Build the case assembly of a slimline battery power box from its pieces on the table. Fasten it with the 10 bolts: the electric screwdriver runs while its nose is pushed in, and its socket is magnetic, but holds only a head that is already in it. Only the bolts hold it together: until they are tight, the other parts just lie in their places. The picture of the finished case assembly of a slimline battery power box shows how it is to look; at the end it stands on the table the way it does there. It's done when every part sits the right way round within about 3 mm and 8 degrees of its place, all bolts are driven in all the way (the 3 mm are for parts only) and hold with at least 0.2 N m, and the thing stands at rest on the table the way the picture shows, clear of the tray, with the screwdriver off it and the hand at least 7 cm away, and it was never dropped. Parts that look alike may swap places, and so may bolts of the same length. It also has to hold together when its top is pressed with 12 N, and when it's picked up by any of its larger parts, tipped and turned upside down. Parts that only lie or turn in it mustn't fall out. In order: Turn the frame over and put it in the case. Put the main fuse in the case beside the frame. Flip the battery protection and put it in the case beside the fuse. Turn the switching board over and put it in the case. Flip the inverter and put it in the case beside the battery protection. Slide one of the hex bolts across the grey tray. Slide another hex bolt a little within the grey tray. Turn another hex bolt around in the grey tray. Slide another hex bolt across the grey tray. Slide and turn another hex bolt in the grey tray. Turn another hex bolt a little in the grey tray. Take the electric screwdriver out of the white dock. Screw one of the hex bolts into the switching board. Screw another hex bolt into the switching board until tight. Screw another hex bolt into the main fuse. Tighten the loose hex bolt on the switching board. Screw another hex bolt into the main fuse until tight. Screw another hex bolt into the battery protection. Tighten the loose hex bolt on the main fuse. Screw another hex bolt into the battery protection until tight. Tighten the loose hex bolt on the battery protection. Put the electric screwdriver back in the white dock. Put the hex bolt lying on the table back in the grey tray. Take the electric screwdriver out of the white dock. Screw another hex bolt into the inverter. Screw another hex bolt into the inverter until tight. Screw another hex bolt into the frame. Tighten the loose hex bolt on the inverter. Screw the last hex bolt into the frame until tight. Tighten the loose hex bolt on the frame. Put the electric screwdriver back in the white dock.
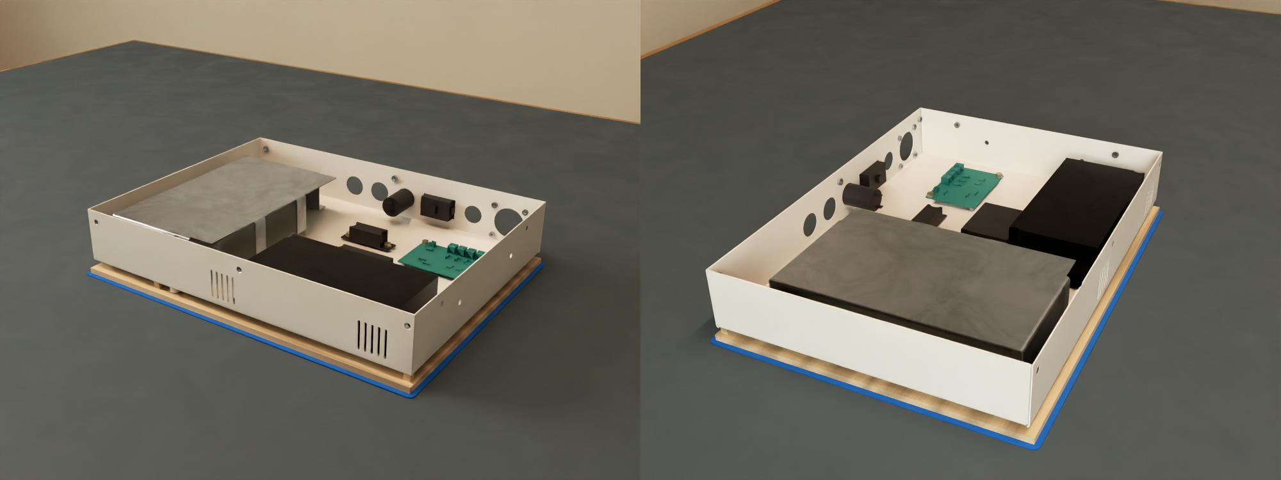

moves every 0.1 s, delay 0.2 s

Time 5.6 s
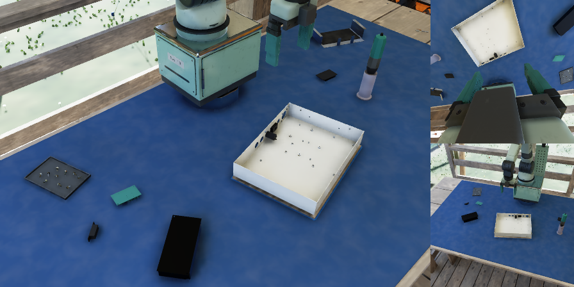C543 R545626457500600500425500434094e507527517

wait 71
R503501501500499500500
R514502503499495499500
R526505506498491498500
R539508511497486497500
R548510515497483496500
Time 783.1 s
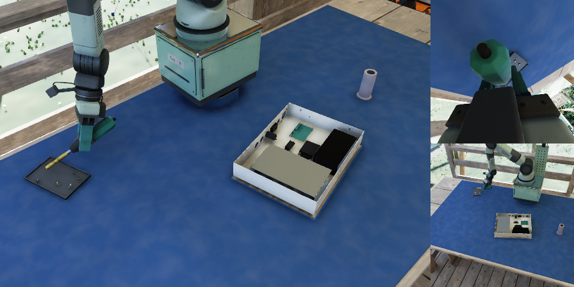C543 R417697457479590461532469410038e447564478

R511499485503519501500
R509498485504519500500
R507498484504520500500
R505498484503519500500
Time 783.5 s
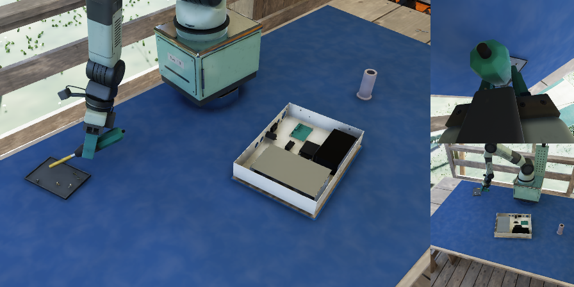C543 R422697451468591474506474404038e462564468

R505498484503519500500
R503499486504519500500
R503500485504519499500
R502499485503519499500
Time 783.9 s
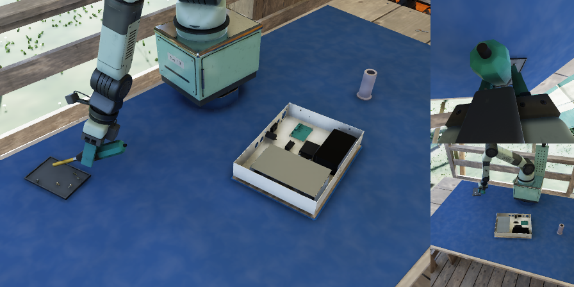C543 R424696444463592489478479405038e475567461

R501499485503519499500
R499499486503519499500
R497499487503519498500
R496498487502519498500e510518490
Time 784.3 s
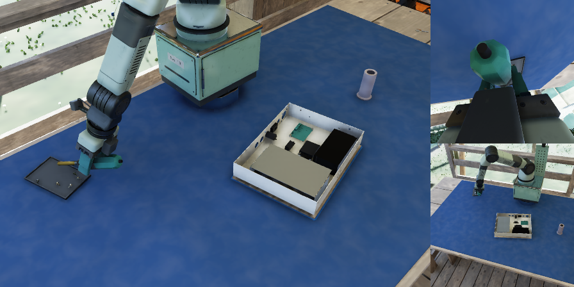C543 R424697438463593504452484414038e484573456

R495498488502519498500
R495499489502519498500
R493499491502518498500
R492499492502519498500
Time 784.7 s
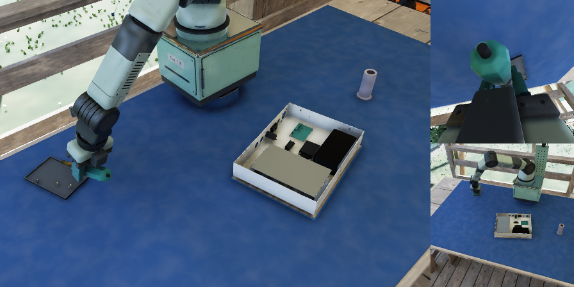C543 R422696433469594517429489431038e487581452

R490499492502519497500
R490499493502519497500
R489499494502519497500
R489500495501519497500
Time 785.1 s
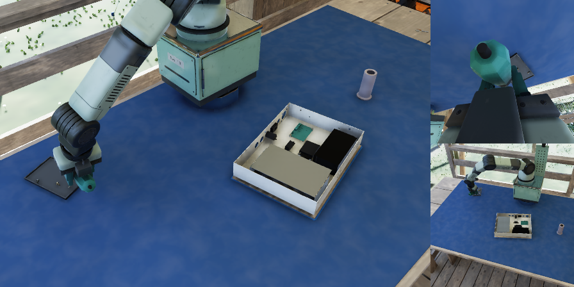C543 R418696430479594527412494453038e482588449

R489500496500519497500
R488499497500519496500
R488499498500519496500
R487499500500519497500
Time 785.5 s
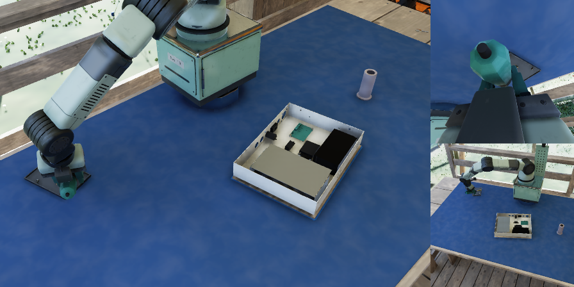C543 R414696428493594533402499480038e472595449

R488499501500519497500
R488498502500519496500
R488499503500519496500
R488499504499519497500
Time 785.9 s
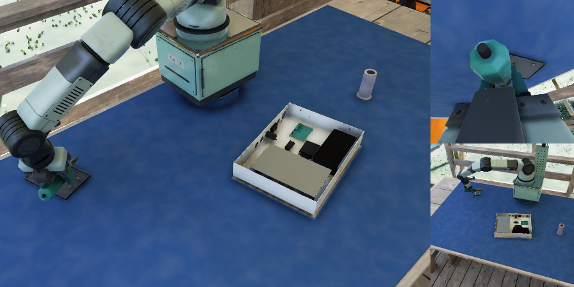C543 R408696429507594533400505508038e461601452

R488500504499519497500
R488499504498519497500
R488499505498519497500
R487499505498519497500
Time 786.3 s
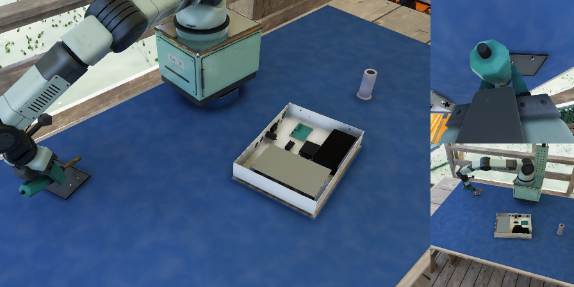C543 R403696430520594528407509535038e451605456

R486500505498519496500
R486500505498519497500
R485500507498520497500
R486499507497519497500
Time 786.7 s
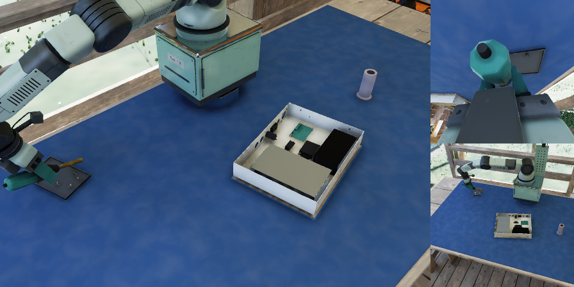C543 R398697433532593519421515560038e442608461

R486499508497519498500
R487499508497519498500e489498509
R488499509497519498500
R488499511497519498500
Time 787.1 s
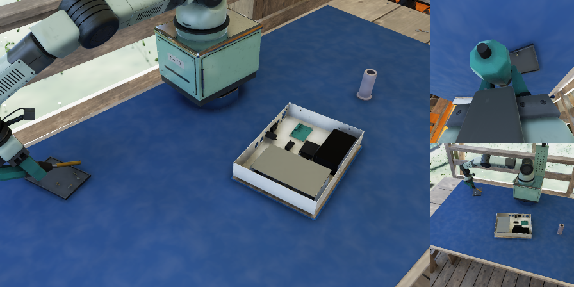C543 R392697436539592505442520579038e435608466

R490498511497519499500
R491499511497519499500
R493499511497519499500
R494500513497519499500
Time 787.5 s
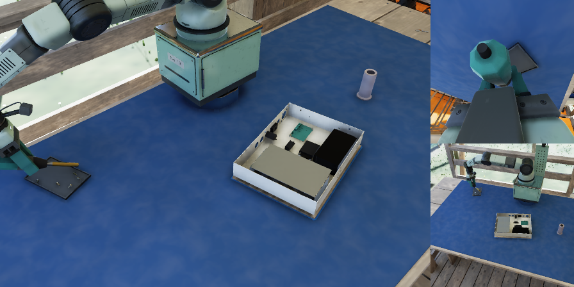C543 R388697440540591490467525591038e432604470

R495499514496519500500
R497500514497520500500
R498501513497519500500
R499502513497518500500
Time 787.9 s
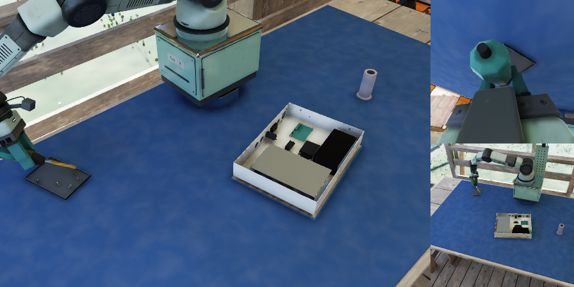C543 R386697446536590474494530595038e430597473

R500503513497517500500
R501504511497515500500
R502505509498512500500
R501506506499507501500
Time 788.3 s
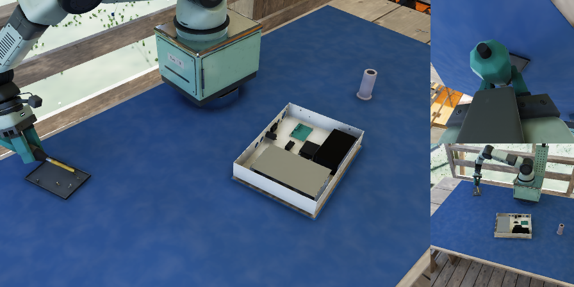C543 R386699451528588462518534592038e429592476

R501507504499504501500e500503499
R500504502
hold
hold
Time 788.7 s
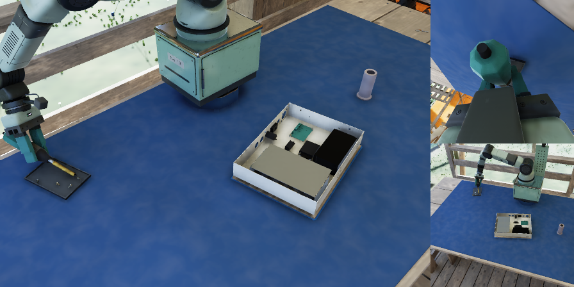C543 R386702453524588458525536590038e429592477

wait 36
R501500500
R503502499
R504503498
R504502498
